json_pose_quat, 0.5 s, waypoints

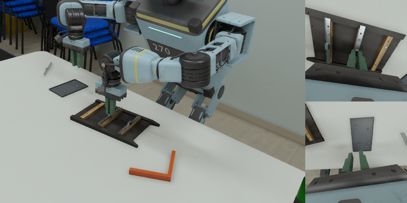R 395 -295 883, -1 0 -100, 19 -98 0, 19. L 478 -1 806, 1 0 -100, 18 -98 0, 7. Base. Camera 1208 744 1461, -69 -52 -50, -63 77 8
{"right": {"position": [0.395, -0.295, 0.883], "rotation": [0.001, -0.996, -0.093, 0.003], "gripper": 0.019}, "left": {"position": [0.478, -0.001, 0.806], "rotation": [0.002, 0.996, 0.089, 0.003], "gripper": 0.007}, "base": [0.000, 0.000, 0.000]}

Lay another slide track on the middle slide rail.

{"right": {"position": [0.394, -0.302, 0.882], "rotation": [0.001, -0.990, -0.139, 0.003]}, "left": {"position": [0.477, -0.001, 0.805], "gripper": 0.000}}
